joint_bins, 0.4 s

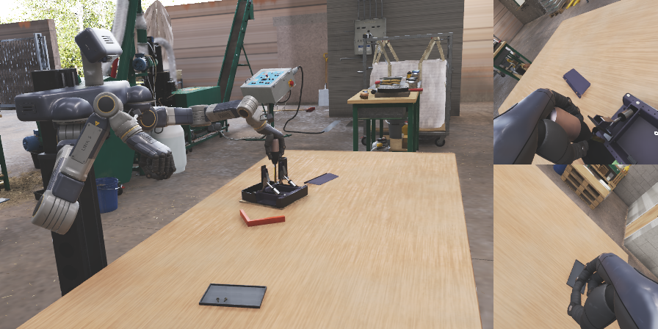R joints 71 65 -38 123 67 -114 25, 383 -320 256, 0 1 -100, 100 0 0, 0, tips 18 42 106, 20 51 107, 6 45 62, -10 43 56, -22 42 51. L joints 57 84 -80 86 48 -90 75, 562 389 163, -1 -1 -100, -64 -77 1, 27, tips 14 -24 124, 24 -66 125, 6 -66 125, -10 -43 56, -22 -42 51. Torso joints 498. Base. Camera 913 -1442 580, -24 94 -23, 97 23 -6

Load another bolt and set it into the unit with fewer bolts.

128 128 128 128 128 128 128 0 128 128 128 128 128 128 128 128 128 128 128 128 128 128 128 126 128 128 125 128 129 127 32 128 128 128 128 128 128 128 128 128 128 128 128 128 128 128 128 128 128 128
